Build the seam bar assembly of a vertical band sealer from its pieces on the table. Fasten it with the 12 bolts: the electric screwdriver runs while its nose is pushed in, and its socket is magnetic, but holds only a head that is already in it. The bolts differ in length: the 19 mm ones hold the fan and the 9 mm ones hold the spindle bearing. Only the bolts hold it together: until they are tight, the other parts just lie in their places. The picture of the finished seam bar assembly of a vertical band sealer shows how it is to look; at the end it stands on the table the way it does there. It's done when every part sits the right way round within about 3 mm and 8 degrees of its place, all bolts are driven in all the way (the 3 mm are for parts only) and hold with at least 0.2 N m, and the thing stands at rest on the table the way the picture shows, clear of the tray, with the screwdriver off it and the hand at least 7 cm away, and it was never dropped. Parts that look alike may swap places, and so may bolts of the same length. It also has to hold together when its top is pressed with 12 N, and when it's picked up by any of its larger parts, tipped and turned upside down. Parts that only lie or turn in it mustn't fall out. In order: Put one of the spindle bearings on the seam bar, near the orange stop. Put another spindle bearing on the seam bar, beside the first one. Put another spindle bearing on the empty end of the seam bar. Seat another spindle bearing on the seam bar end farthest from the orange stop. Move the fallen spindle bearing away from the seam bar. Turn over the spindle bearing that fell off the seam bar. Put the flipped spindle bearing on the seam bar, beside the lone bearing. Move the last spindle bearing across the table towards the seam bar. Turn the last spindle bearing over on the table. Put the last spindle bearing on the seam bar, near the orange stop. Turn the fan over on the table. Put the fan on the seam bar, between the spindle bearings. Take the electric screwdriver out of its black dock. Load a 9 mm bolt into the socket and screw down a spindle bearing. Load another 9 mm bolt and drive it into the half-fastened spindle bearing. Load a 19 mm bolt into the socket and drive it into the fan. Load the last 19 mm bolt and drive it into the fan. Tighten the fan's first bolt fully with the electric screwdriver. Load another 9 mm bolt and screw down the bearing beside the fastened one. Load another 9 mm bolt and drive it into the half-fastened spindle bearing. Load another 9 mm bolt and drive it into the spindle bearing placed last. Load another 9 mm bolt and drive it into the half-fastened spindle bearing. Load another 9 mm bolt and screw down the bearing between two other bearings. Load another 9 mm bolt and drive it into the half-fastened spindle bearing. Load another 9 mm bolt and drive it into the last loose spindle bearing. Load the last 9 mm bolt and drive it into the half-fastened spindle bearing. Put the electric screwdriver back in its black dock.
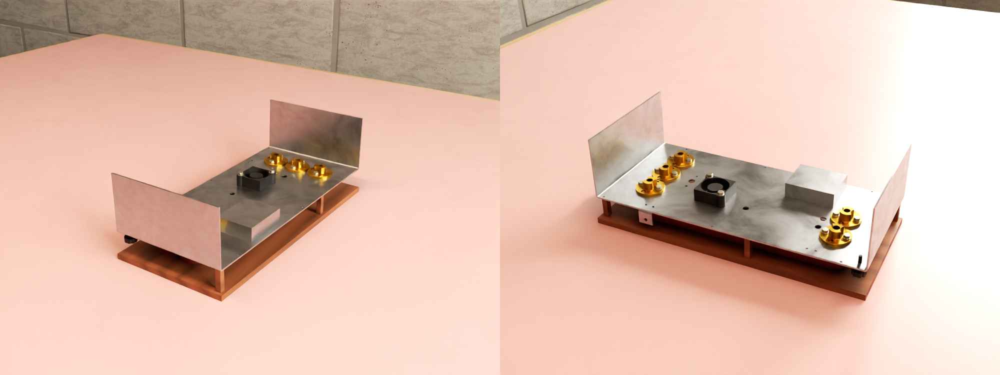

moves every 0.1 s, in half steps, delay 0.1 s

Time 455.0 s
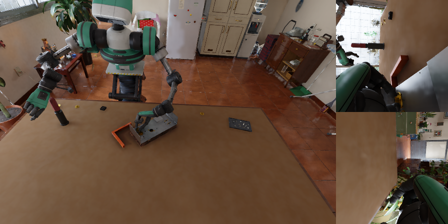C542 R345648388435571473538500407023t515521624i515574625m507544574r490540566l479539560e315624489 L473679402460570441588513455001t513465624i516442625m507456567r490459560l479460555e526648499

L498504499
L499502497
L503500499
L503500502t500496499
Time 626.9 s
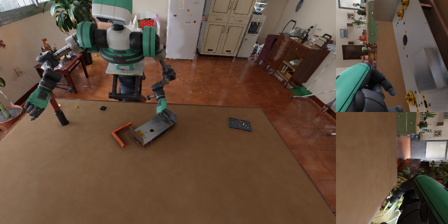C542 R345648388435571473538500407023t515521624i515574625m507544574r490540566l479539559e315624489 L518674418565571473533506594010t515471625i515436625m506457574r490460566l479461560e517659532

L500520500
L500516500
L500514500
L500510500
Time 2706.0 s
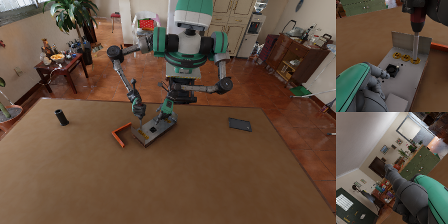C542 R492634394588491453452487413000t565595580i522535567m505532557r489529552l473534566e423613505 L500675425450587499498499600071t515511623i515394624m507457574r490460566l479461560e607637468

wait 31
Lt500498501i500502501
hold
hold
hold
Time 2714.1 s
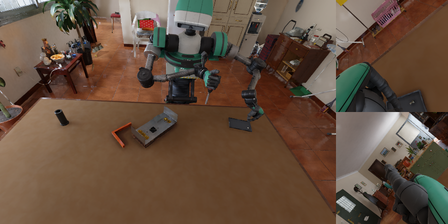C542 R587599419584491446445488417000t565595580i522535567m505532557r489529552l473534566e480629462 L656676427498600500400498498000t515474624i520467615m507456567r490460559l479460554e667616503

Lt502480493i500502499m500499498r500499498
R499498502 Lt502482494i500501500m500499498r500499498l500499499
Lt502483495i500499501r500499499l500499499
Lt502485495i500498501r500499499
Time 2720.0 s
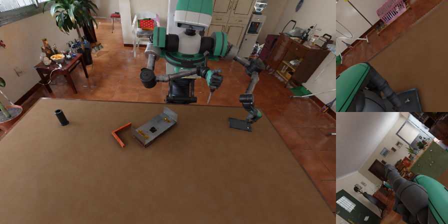C542 R589598420584491446445488417000t565595580i522535567m505532557r489529552l473534566e483629461 L656680427500600500400500494000t513470622i520463617m507455563r490457556l478458551e666618502

L500508486500502500500t502501500i499498504m500499497l500499498
L501516477500504500500t502509502i498490506
L500518471500506500500t503505501i498487506m500500502r500500502l501501501
L499518476m500501505r500501504l501502504
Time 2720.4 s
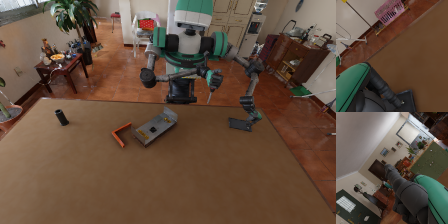C542 R589598420584491446445488417000t565595580i522535567m505532557r489529552l473534566e483629461 L656682424500600500400500496005t514476624i518459622m507454560r489457554l478457549e665619500

L499516487m500501506r500502505l501502504
L501514498m500501505r500501504l501501504
L501512503
L499508502m500501502r500500502
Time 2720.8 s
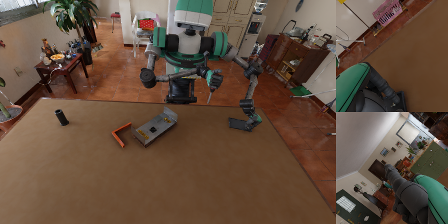C542 R589598420584491446445488417000t565595580i522535567m505532557r489529552l473534566e483629461 L656685421500600500400500497008t516478624i518453624m507456567r490458560l479459554e663621498

L499506502l500501501
Lm500500501
hold
L501504503
L501504506
L500504507
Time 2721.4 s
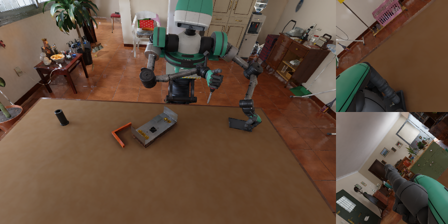C542 R589598420584491446445488417000t565595580i522535567m505532557r489529552l473534566e483629461 L656686422499600499400499497008t516477624i518453624m507456569r490458561l479460556e663621498

L501504510t499500500
L501504513
L502504516
L501500513
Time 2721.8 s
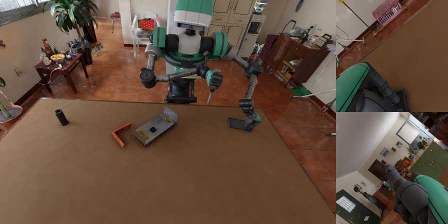C542 R589599420584491446445488417000t565595580i522535567m505532557r489529552l473534566e483629461 L656686423499600500400499497008t516477624i518453624m507456569r490458561l479460556e664621499

L498498513
L499500512
L499500512
L501500510
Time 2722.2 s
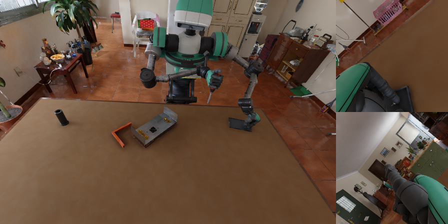C542 R589598420584491446445488417000t565595580i522535567m505532557r489529552l473534566e483629461 L656686426500600500400500497008t515477624i518453624m507456569r490458561l479460556e665620501

L499498512
L501496510
L499490504
L500484500
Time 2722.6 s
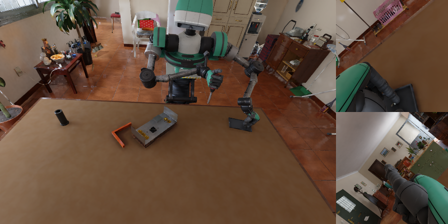C542 R589598420584491446445488417000t565595580i522535567m505532557r489529552l473534566e483629461 L656686428500600500400500497008t515477624i518453624m507456569r490458561l479460556e666620503

L500478500
L499476512i499495500
L500472529
L500476536i499495500
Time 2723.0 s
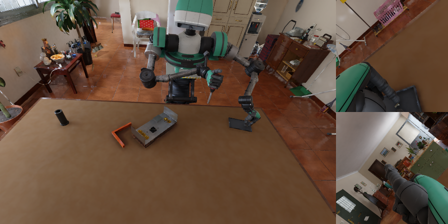C542 R589598420584491446445488417000t565595580i522535567m505532557r489529552l473534566e483629461 L656683428500600500400500497008t515477624i518452624m507456569r490458561l479460556e667618503

L501486524
hold
hold
hold
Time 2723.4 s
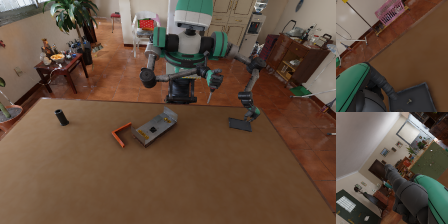C542 R589598420584491446445488417000t565595580i522535567m505532557r489529552l473534566e483629461 L656680433500600499400500497011t515477624i517448624m507456569r490458561l479460556e669615507

hold
hold
hold
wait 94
L500486500
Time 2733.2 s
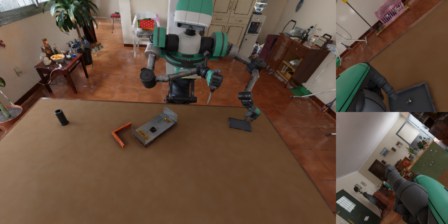C542 R589598420584491446445488417000t565595580i522535567m505532557r489529552l473534566e483629461 L656680433500600500400500497011t515477624i517447624m507456569r490458561l479460556e669615507

L500458500
L501426498
L503402499
R499498502 L500390500
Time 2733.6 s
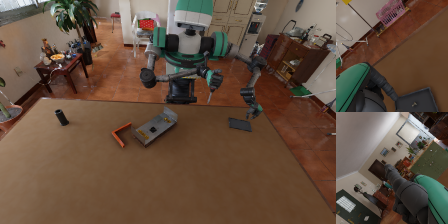C542 R589598420584491446445488417000t565595580i522535567m505532557r489529552l473534566e483629461 L656670433500600499400500497011t515477624i517447624m507456569r490458561l479460556e670613507

L499386502e507466497
L497398501e506464494
L497418501e504456493
L497436501e504450493
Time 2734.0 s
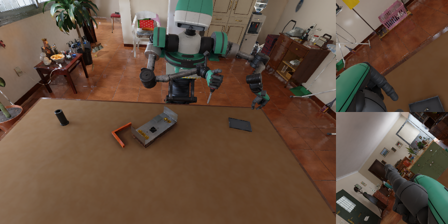C542 R589598420584491446445488417000t565595580i522535567m505532557r489529552l473534566e483629461 L656649433500600499400500497011t515477624i517447624m507456569r490458561l479460556e671606507

L500440500e503444495
L502442501e502446497
L501438498e501446498
L500442500e498450499
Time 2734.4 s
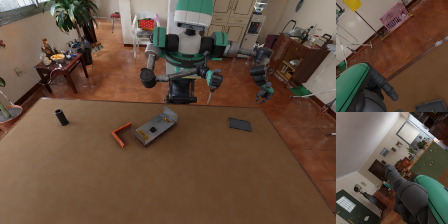C542 R589598420584491446445488417000t565595580i522535567m505532557r489529552l473534566e483629462 L656637433500600500400500497011t515477624i517447624m507456569r490458561l479460556e672596506

Re499498497 L500460500
L500482500e500482500
Re502508494
Le500490500
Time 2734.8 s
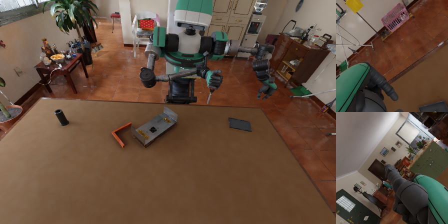C542 R589599420584491446445488417000t565595580i522535567m505532557r489529552l473534566e482628462 L656630433500600500400500497011t515477624i517447624m507456569r490458561l479460556e672590506

hold
hold
hold
hold
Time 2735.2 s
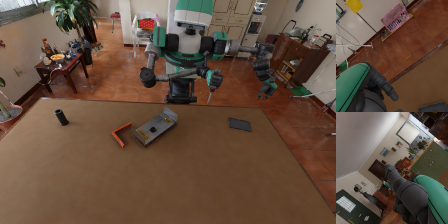C542 R589598420584491446445488417000t565595580i522535567m505532557r489529552l473534566e482628462 L656630433500600500400500497011t515477624i517447624m507456569r490458561l479460556e672589506

hold
hold
hold
hold
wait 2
